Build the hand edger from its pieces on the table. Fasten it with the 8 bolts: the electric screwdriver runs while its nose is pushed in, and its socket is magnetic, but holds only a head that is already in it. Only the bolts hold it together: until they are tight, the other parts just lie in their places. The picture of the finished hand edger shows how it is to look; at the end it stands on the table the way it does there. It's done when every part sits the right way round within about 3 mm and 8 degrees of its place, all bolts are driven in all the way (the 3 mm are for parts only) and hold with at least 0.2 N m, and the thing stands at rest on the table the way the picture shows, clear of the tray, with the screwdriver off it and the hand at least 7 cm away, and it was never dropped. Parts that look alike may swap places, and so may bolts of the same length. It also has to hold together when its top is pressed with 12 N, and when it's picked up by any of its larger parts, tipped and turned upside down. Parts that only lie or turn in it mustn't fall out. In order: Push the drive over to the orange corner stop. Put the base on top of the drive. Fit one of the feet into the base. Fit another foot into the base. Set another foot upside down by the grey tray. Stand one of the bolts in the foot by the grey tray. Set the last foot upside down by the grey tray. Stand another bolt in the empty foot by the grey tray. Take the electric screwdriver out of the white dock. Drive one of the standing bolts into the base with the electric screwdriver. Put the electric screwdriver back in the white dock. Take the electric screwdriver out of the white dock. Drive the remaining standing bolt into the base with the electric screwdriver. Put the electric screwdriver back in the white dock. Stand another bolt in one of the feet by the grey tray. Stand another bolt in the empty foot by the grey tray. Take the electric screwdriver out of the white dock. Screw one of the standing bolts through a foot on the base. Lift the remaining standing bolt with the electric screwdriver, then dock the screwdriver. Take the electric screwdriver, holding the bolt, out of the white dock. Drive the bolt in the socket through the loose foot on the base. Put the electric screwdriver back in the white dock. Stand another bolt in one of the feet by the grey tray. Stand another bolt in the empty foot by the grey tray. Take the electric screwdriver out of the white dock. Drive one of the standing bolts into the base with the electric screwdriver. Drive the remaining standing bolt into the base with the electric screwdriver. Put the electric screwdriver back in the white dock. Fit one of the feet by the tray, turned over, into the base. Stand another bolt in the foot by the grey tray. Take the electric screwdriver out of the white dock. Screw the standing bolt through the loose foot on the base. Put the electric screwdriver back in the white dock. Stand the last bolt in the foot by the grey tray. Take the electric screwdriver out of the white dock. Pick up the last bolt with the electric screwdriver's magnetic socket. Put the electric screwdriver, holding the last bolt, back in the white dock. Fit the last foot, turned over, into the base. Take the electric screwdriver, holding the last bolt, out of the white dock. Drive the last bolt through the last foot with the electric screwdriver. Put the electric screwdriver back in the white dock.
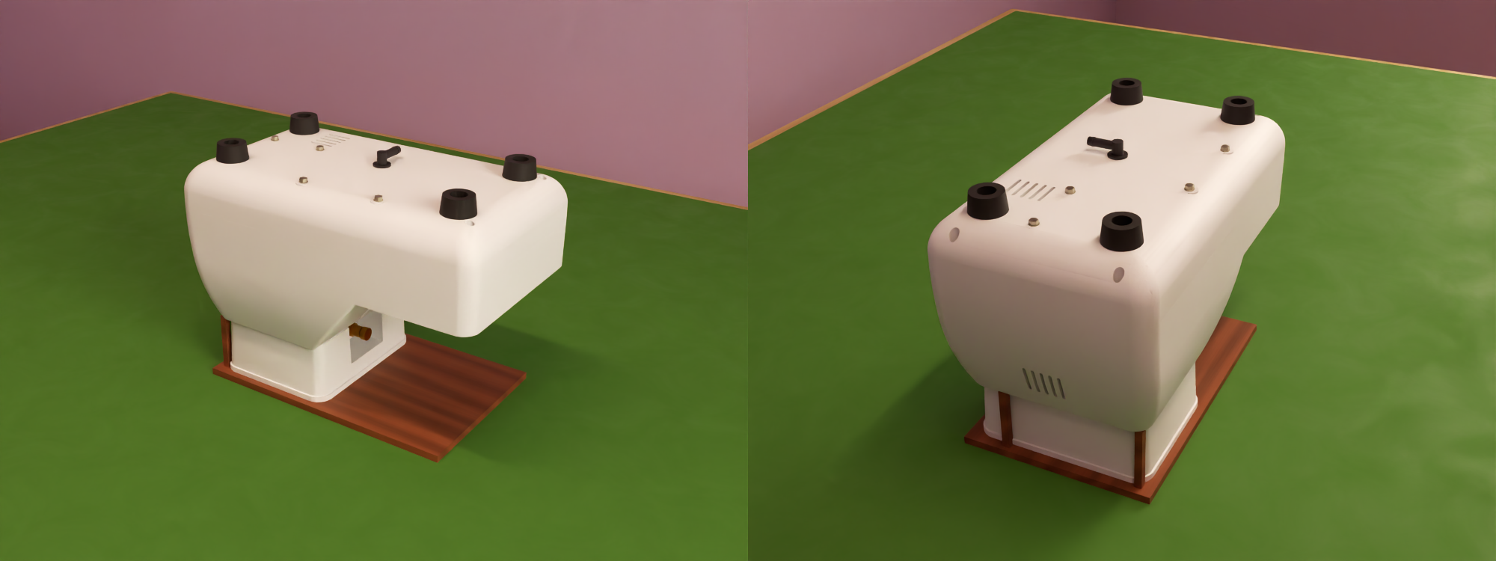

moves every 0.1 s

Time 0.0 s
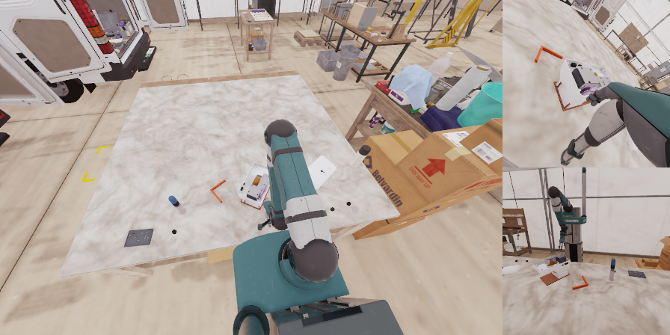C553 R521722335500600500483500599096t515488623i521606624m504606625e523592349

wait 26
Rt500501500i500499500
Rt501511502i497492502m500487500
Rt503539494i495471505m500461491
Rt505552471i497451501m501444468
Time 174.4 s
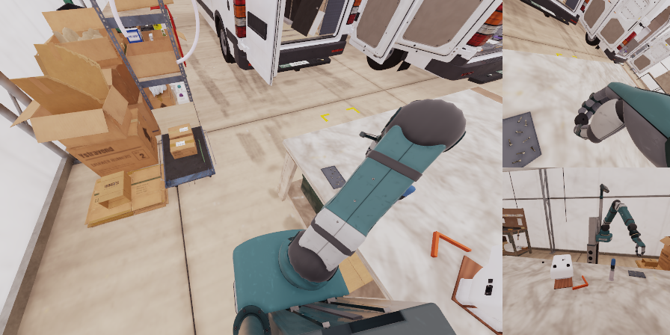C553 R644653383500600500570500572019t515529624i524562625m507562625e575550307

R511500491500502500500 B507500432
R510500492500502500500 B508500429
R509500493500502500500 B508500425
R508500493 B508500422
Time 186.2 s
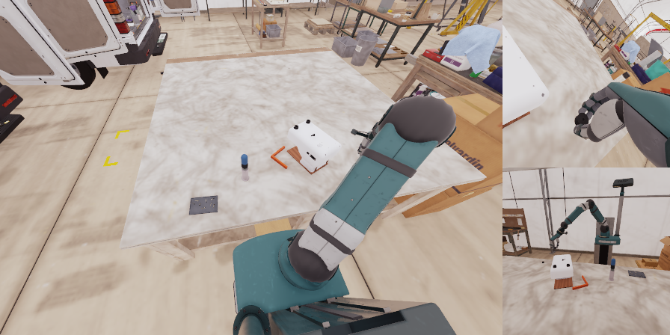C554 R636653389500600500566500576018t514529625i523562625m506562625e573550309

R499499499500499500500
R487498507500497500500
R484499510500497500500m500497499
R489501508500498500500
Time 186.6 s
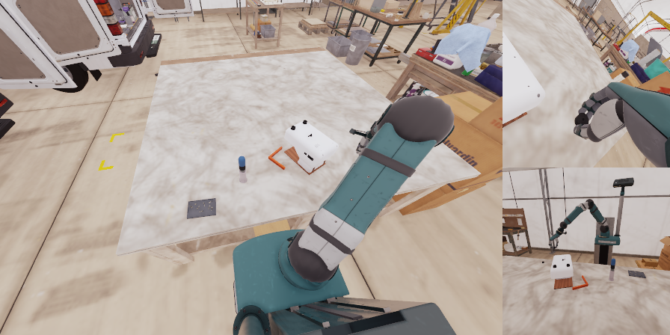C553 R633652391500600500564500577018t514529625i523562625m506561624e572550310

hold
R498499501
hold
hold
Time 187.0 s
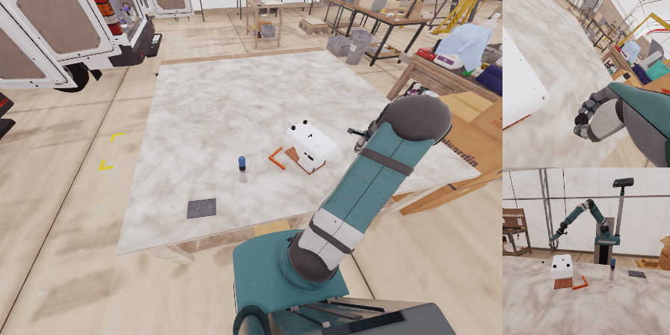C553 R632652392500600500563500578018t514529625i523562625m506562624e571550310

R501500500
hold
R499500500
hold
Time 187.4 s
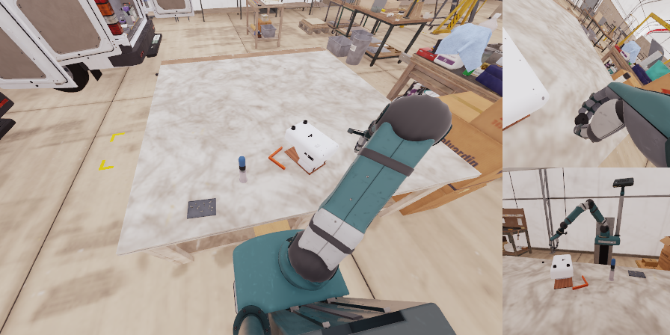C553 R632653392500600500563500578018t514529625i523562625m506562624e571550310

hold
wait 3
R500499500
R500492500
R498484500
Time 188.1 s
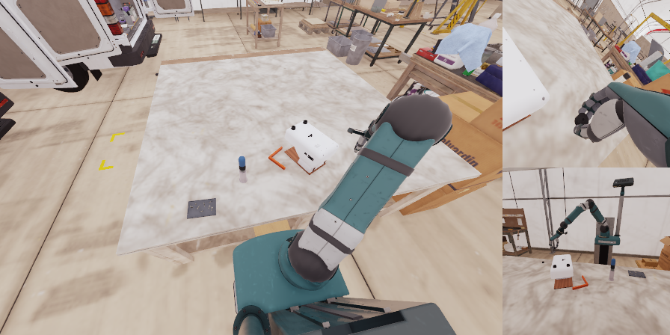C553 R632651392500600500563500578018t514529625i523562625m506562624e571549310

R486483501500498500500
R472487504500495500500
R459490506500493500500m500498499
R450493507500492500500
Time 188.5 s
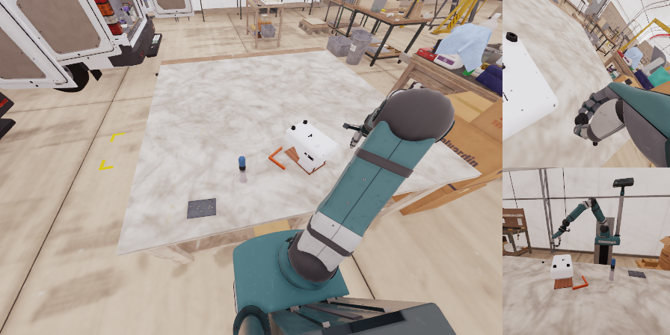C553 R621645393500600501558499582018t514529625i523562625m506562624e564545307

R447495507500491500500
R447497506499491501500
R447498505499491501500
R447498503500490500500
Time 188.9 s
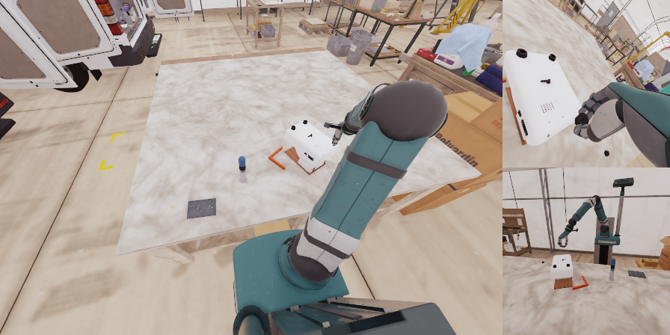C553 R599644395500600500546500589018t514529625i523562625m506562624e556540304

R446498501500490500500
R445499499500490501500
R447498498500490501500
R448497496500490500500
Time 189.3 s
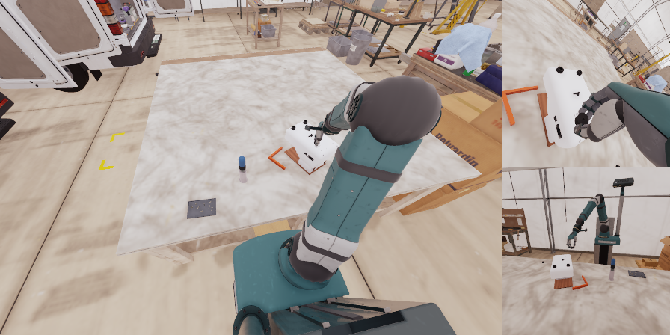C553 R577643395501600501532499595018t514529625i523562625m506562624e548537300

R447497494500489500500
R445497492499489501500
R444497490499489501500
R445498489500489501500t500506498
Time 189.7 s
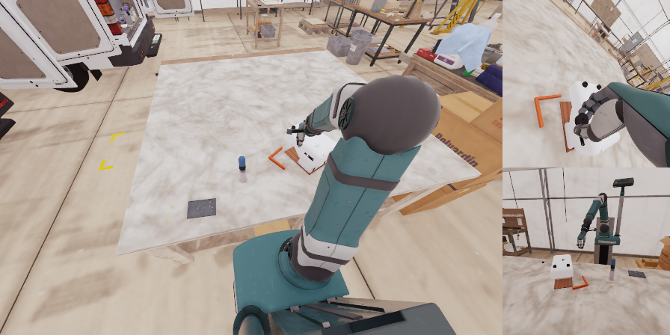C553 R557642392501600500518500598018t514529625i523562625m506562624e542534294

R445498488500489501500
R445498488500488501500m500498500
R445498488500488501500t500505499
R446498487500488501500
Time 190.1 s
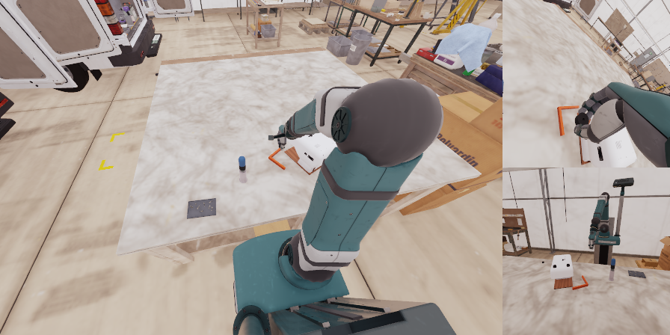C553 R532641386500600501499499600018t514529624i523562625m506562625e537533288

R446497486499488501500m500497499
R447496485499487501500
R448497484500487500500
R449499482500487501500
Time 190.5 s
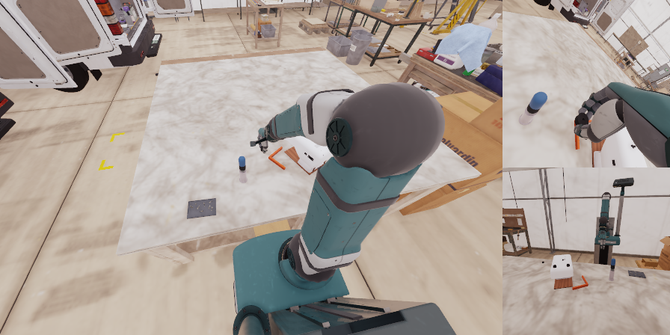C553 R511640380500600500480500598018t514529624i523562625m506562625e534532284

R450506481500488501500
R451515481500488501500
R455523480499488500500
R459528479499489500500
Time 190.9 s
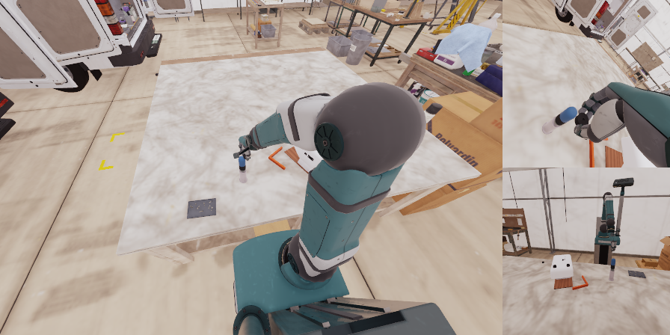C553 R494644373500600501464500593018t514529624i523562625m506562625e530533286

R462532478500490501500
R463535478500490501500t501505499
R463538478500490501500
R463538480500490501500
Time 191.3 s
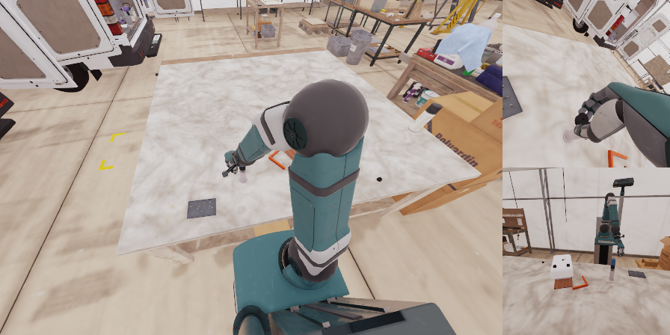C553 R477660363500600500449500586018t514529624i523562625m506562625e521536295

R463537480500490501500
R463536479500490501500
R464535479500491501500
R467533480500491500500
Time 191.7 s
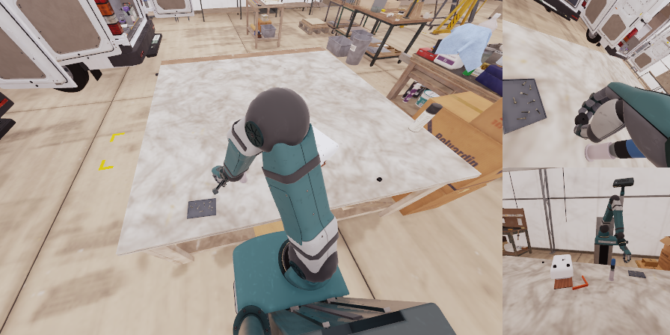C553 R462675355500600500437500577018t514529624i523562625m506562625e508544304

R474527483500493500500
R482518488500495501500
R490510493
hold
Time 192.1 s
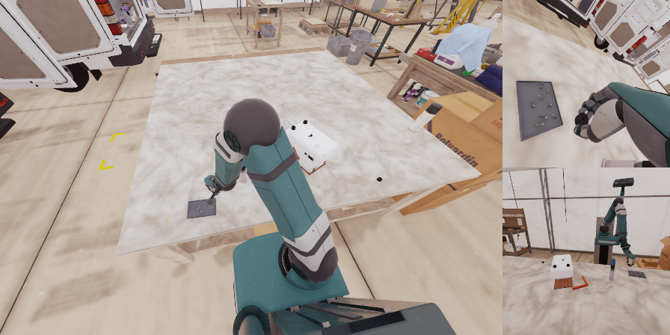C553 R454684350500600500431500572018t514529624i523562625m506562625e500550307

hold
hold
hold
R500502500
R500509500e500509500
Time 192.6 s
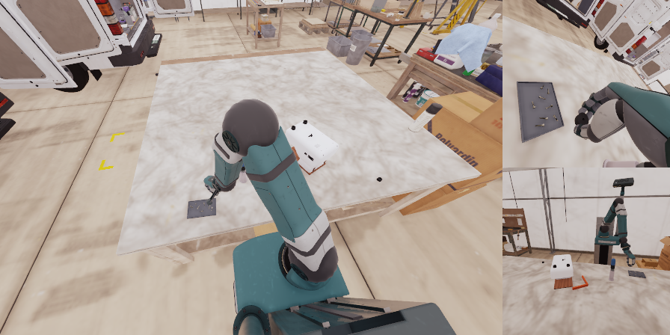C553 R454684350500600500431500572018t514529624i523562625m506562625e499550308

R500517500e501518499
R500522500e502522498
R500521500e501522499
R500517500e501517499
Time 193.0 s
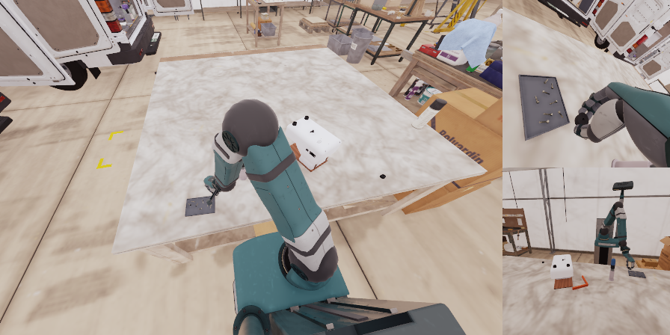C553 R454684350500600500431500572018t514529624i523562625m506562625e500550307

R501508500
R501502500
hold
hold
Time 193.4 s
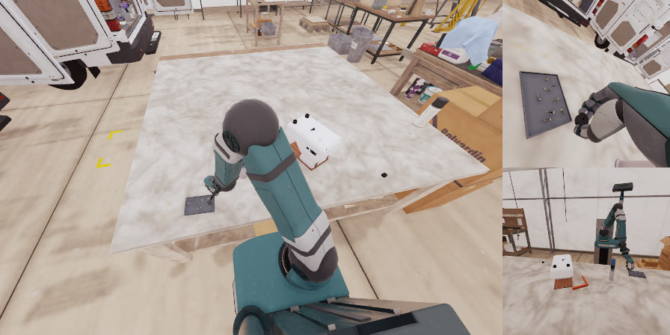C553 R454684350500600500431500572018t514529624i523562625m506562625e500550307

hold
R500500500
hold
Rt500505499
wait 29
R498500499
R490501494500497500500
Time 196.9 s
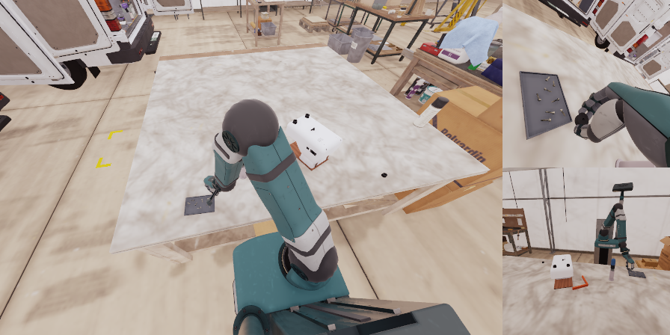C553 R454684349500600500431500572018t514529624i523562625m506562625e499550307

R481502488500494500500
R470502480500492500500
R462501473499489500500
R457501469499488500500
